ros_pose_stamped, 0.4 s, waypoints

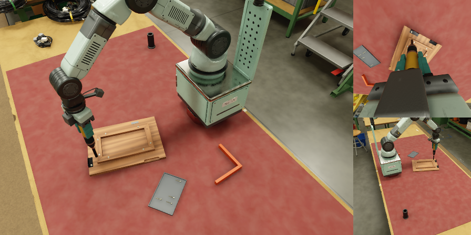R 543 1 967, 2 1 -100, 36 -93 0, 32. Camera 552 655 1690, -33 -57 -76, -86 51 -1
pose: {position: {x: 0.5425, y: 0.0010, z: 0.9670}, orientation: {x: -0.983, y: -0.184, z: -0.010, w: 0.001}}
gripper: {position: 0.0318}

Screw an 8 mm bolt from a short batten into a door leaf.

pose: {position: {x: 0.5332, y: -0.0013, z: 0.9621}, orientation: {x: -0.982, y: -0.187, z: -0.004, w: -0.002}}
gripper: {position: 0.0000}
